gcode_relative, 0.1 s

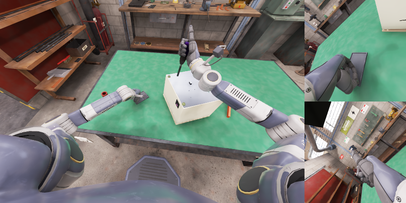R 604 -31 1161, 35 92 17, 92 -37 14, 0, tips 65 95 80, 22 35 63, 6 31 58, -11 28 52, -28 41 70. L 536 170 764, -1 -1 -100, -100 7 1, 0, tips 17 -41 105, 19 -52 107, 6 -45 62, -10 -43 56, -22 -41 51. Base. Camera 105 9 1381, 57 7 -82, 13 -99 0

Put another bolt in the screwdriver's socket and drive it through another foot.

T2 G91 G1 X1.7 Y0.4 Z0.0 A-0.1 B-0.2 C4.0 S0.0
